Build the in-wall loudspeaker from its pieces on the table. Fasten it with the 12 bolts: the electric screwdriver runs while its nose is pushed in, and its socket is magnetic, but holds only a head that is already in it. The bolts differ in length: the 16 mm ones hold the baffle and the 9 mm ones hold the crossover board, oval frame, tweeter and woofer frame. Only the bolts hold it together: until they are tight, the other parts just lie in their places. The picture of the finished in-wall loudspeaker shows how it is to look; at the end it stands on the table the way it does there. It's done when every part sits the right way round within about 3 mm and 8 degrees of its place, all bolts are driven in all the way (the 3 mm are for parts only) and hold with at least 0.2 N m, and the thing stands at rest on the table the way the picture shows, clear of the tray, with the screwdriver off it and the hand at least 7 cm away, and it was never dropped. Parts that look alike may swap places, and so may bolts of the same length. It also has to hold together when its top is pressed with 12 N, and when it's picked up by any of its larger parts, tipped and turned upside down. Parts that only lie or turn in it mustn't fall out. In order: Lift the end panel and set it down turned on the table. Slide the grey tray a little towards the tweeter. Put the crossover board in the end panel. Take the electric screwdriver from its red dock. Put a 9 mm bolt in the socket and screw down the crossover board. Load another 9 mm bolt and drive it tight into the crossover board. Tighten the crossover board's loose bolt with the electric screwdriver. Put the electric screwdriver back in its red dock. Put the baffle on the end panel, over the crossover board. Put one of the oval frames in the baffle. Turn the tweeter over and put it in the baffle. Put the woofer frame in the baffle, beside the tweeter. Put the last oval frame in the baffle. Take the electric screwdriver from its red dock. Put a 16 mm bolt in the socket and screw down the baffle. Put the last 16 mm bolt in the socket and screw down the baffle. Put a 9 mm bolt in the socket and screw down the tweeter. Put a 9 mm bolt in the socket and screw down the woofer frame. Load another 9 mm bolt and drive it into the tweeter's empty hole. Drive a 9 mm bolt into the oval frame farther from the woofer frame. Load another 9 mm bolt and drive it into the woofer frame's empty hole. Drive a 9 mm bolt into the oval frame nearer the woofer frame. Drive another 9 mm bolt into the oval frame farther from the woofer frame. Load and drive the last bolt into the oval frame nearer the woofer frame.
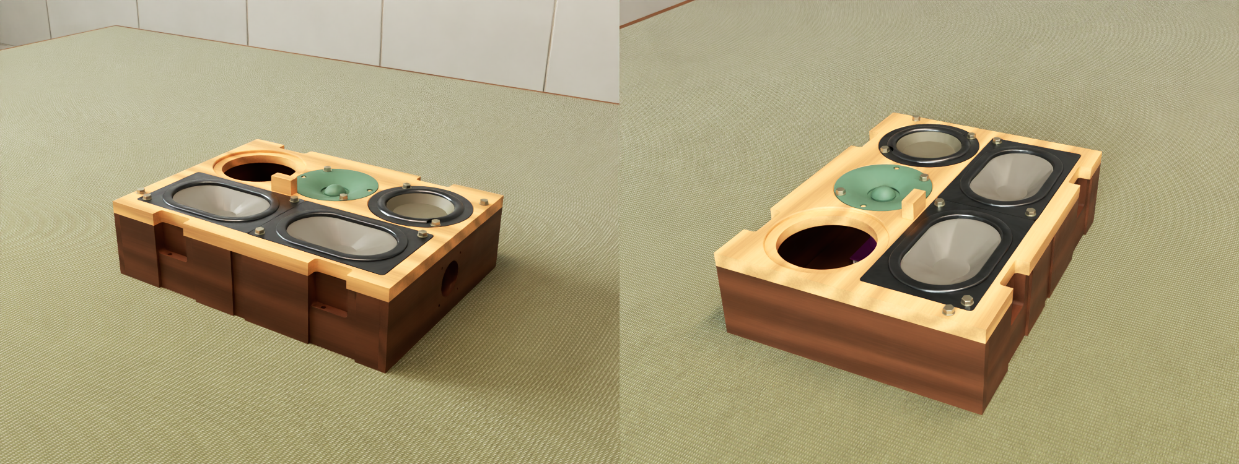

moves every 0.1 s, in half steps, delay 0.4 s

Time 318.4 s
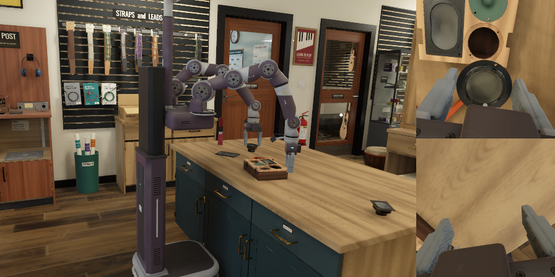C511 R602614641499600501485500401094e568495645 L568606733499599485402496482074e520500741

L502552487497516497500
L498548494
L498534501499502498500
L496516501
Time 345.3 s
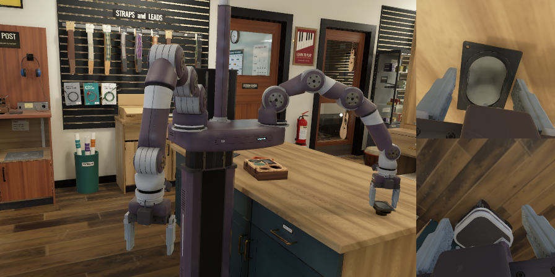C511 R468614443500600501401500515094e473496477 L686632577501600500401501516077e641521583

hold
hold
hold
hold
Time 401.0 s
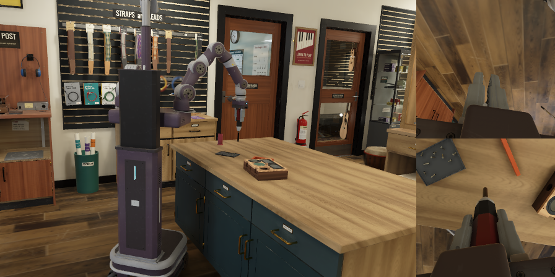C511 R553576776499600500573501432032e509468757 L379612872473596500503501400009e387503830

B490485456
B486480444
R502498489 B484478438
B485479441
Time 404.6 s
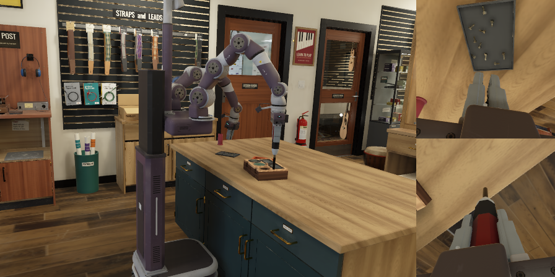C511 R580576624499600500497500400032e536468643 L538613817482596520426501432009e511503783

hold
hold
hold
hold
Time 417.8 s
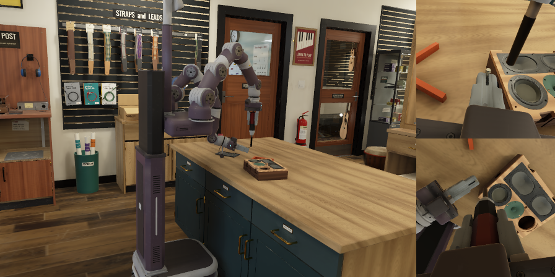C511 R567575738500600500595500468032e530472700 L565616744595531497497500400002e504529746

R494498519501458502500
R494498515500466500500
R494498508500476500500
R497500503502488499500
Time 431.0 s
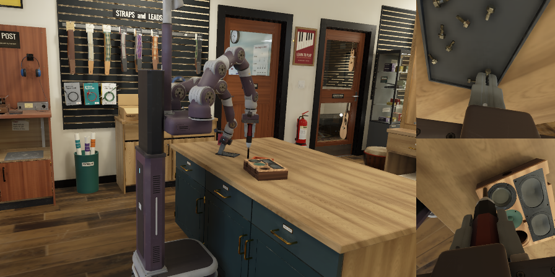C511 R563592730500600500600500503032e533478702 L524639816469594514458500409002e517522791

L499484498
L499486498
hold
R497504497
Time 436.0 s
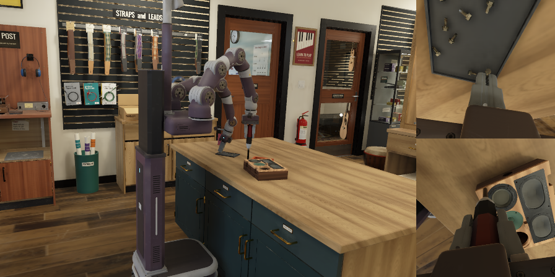C511 R563593730500600500600500503032e534478703 L524635816469594514459500409002e517518790

R506462513502518499500 L544472419495474460500
R505476509500514500500 L530482445500486470500
R504484505500510500500 L521490468504494480500e488494470
R504488505500508500500e500498500 L516494473505498484500e466506461
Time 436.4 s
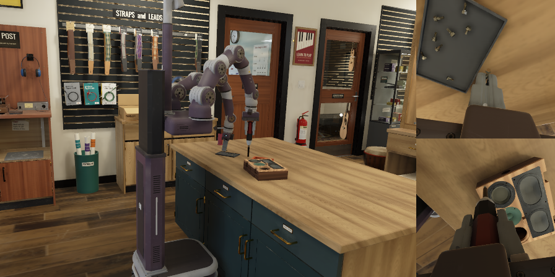C511 R563587730500600499600500500032e532475701 L531630802489599506478503403002e516508785

R501486504500506500500 L517492471505500484500e450512454
R501484504502506499500e504492505 L516488471505500484500e448512454
R499490503500506500500 L513494470504500486500e452518459
R504486505501508497500e504492505 L517490471503500484500e450518460
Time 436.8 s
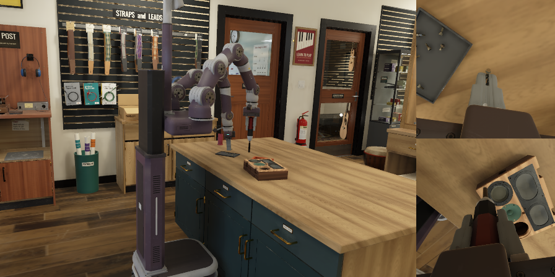C511 R564582732500600500600500491032e530474699 L538626790510599505491506401002e516502778

R501492504500508500500 L514498468502500482500e441528457
R502484506502506499500e503492503 L519490468504500480500
R499490503500506500500 L511498469502500482500e445530464
R501484504499506498500e504492505 L515490470502500480500e465516472
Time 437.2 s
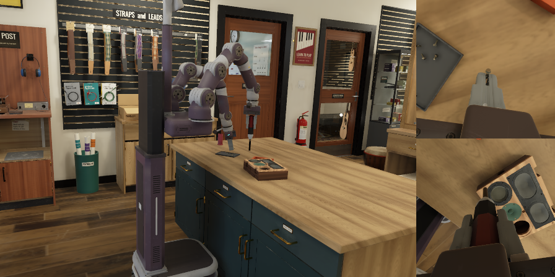C511 R565580734500600500599500485032e530473699 L542625785521597509492511401002e506504769

R501492502500506500500 L513498464500500481500e485512480
R504484507502508499500 L527488455499502473500e501500478
R504486507500512500500 L538488432498502458500e512506473
R505480509500514500500e497502499 L546480412495502447500e522512465
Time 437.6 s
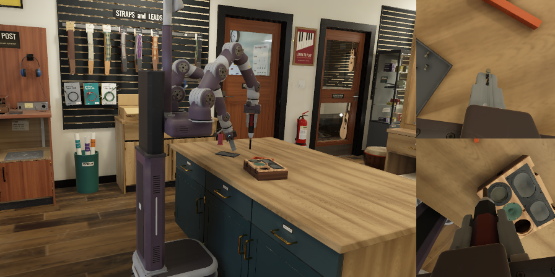C511 R566578735500600500598500480032e529473699 L546623778535593512494515401002e495508761

R503484508500512500500 L546476406489504443500e530524464
R502490506500508500500 L541478410486506446500e535534467
R501496504502504499500 L537478422484506453500e536536471
R500504500 L527486438485506463500e532538476
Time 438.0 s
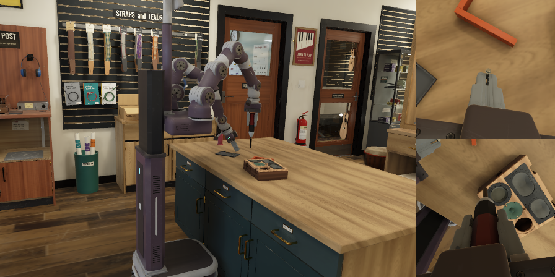C511 R566576736500600500596500474032e530471700 L552622769553584511497515401002e493510756

L521488455487504473500
R497496499 L511492471492504482500
L504496486
L499498496499502496500
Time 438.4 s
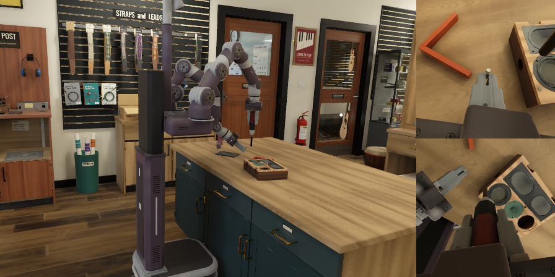C511 R567574738500600500595500468032e530472700 L561617751580560503499507400002e500515749

hold
hold
hold
hold
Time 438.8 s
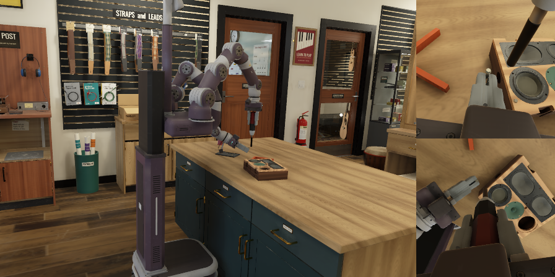C511 R567575738500600500595500467032e530472700 L564616744588548498497501400002e502520746

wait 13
R497496503500504500500
R494496513500512500500
R492498520500516500500
R491498524500520500500
R491498524500520500500
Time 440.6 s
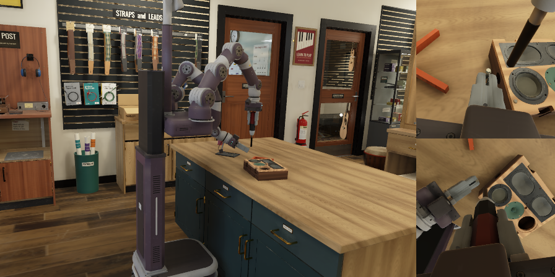C511 R567575738500600500594500467032e530472700 L564616744588548497497500400002e502520746

R492498520501516502500
R493500511501508502500
R497500503500504500500
R497500499
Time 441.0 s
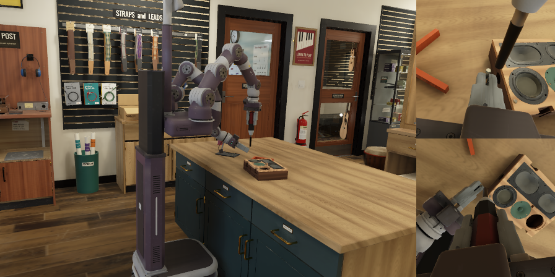C511 R566575742500600500590500456032e530474702 L564616744588548497497500400002e502520746

hold
L497498499
hold
hold
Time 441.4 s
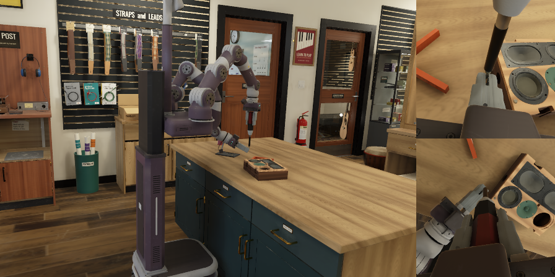C511 R566576744499600500587501450032e530475704 L564616744588548497497500400002e502520746

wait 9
R499500498
R499502498500498500500
R497502499
R497500499
R497500499
R497500499
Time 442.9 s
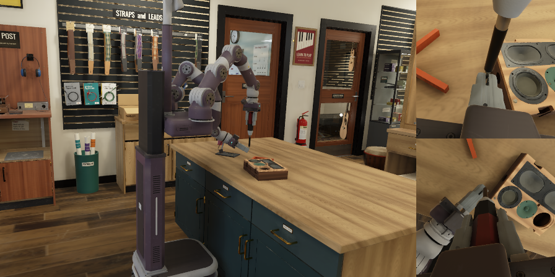C511 R565576744499600500587501450032e530475704 L564616744588548497497500400002e502520746

hold
hold
hold
hold
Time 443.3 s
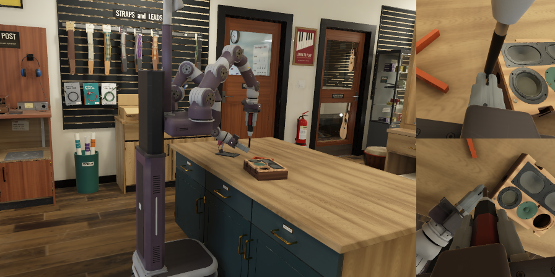C511 R566578744499600500587501451032e530476704 L564616744588548497497500400002e502520746

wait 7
L499498498500500500509
hold
hold
hold
hold
hold
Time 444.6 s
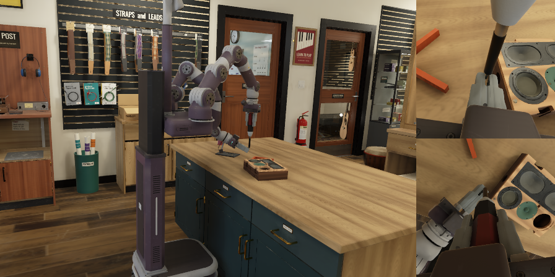C511 R565578744499600500587501451032e530476704 L564616744588548497497500400012e502520746

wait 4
R501494496500502500500 L496496499
R509490484500504500500 L487494500
R517488471500508500500 L483492506498496501497e505490502
R524494460500512500500e514494478 L485498518492490507508
R531498454499516498500 L489506531484482514500e518482515
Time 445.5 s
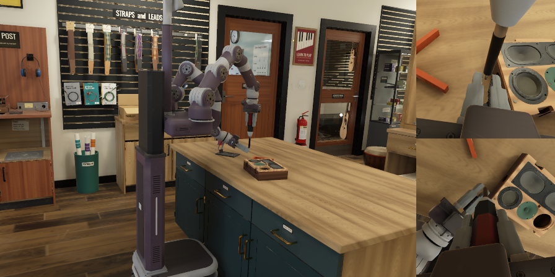C511 R565578744499600500587501451032e530476704 L564616744588548497497500400011e502520746

R532502447500518500500e518502473 L488514544477474520500
R538500443500518500500 L488514557472466524500
R538504438500518500500 L481520568470460529500
R543498439499520498500 L481512574468454530500
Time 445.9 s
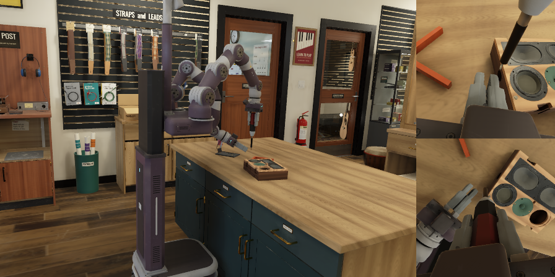C511 R569577739499600500584501446032e532474702 L562615746587549499500498400009e502518747

R542502437499520498500 L478516573466450531500
R541502435499520498500 L480516572467448528500
R539502436499520498500 L480518572469448527500
R541502435497520499500 L478516573469446527500
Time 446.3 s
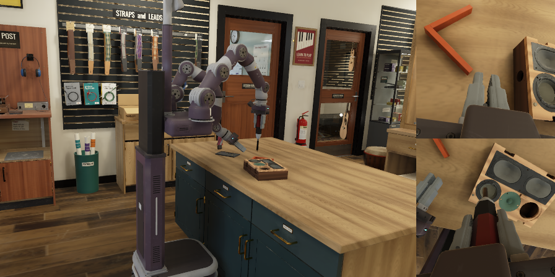C511 R577578727499600501577501436032e536474696 L560619758576564507524481405009e504513753

R542502437498520501500 L478514571469444527500
R543502439500520500500 L479512568471444527500
R543502439499520498500 L479514568473444526500
R542502437499520498500 L480514570475442525500e521506550
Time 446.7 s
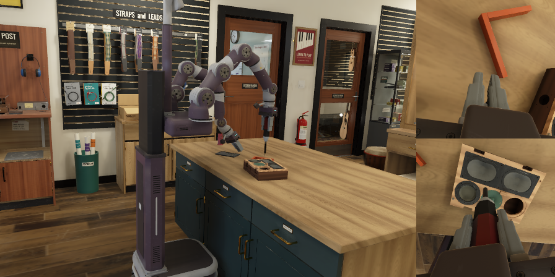C511 R586579714500600501566501425032e541475689 L556623773557581514560469427009e505509761

R541502440499518498500e526516472 L481512568476442523500
R538502445499516498500 L480514566475442519500
R530510452498514501500 L480516560472442510500
R524508460500512500500 L489510548470440500500
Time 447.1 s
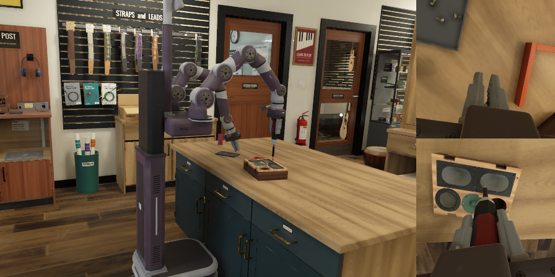C511 R595580701499600501555501416032e546477683 L552626788535593514589472464009e507508770

R517514471499508498500 L492512539472440493500
R511514482499506498500 L496512537471440491500
R503516490 L497512539471442491500
R499514498 L497512539471442489500
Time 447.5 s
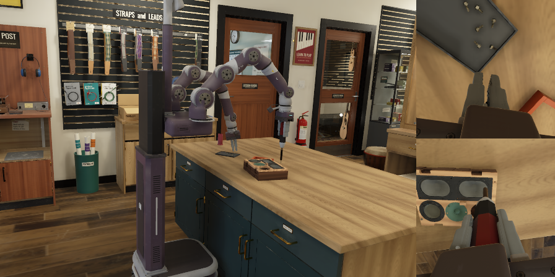C511 R604582689499600500544501410032e551480677 L548629801518598506598482509009e508512781

R498506501 L493512536471444489500
L493510534471448491500
L495508529475456494500
R497496499 L498506524479466494500
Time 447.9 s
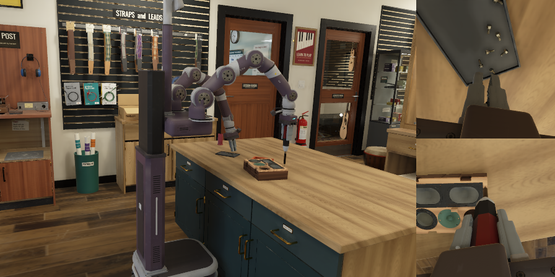C511 R607586685500600500540500408032e554483675 L548632809523597493584484553009e504518790

L498504518485474494500
L498502511490482497500
hold
hold
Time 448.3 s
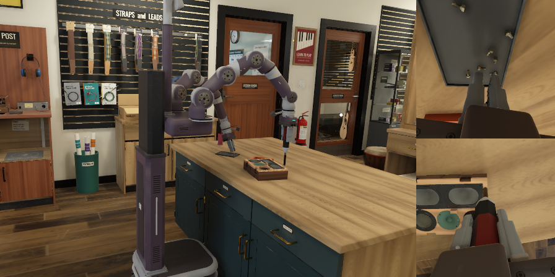C511 R607587685500600500540500408032e555484675 L547635817533593483557494582009e500524797

L497498499
hold
hold
hold
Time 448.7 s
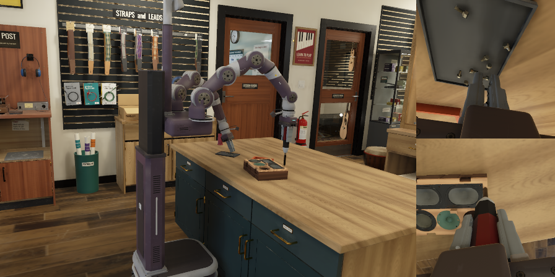C511 R607588685500600500540500408032e555484675 L547636819537591481545500589009e498527800

hold
hold
hold
hold
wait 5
